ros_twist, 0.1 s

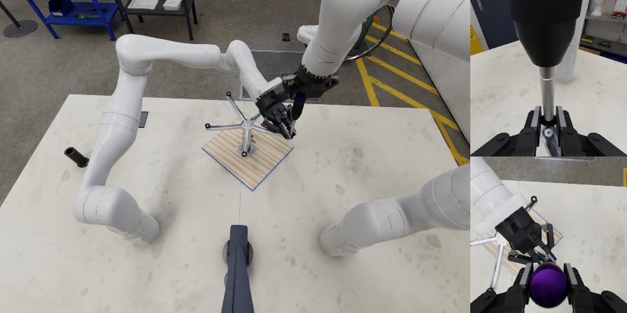R 369 -152 1144, 35 -1 -94, 5 -100 2, 36. L 368 -149 973, -68 -61 -41, -67 74 0, 17. Camera -93 4 1570, 51 3 -86, 6 -100 0

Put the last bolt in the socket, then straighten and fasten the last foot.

right_twist: {linear: {x: -0.007, y: -0.005, z: 0.015}, angular: {x: 0.00, y: 0.00, z: 0.00}}
right_gripper: {position: 0.027}
left_twist: {linear: {x: 0.000, y: 0.000, z: 0.000}, angular: {x: 0.00, y: 0.00, z: 0.00}}
left_gripper: {position: 0.000}
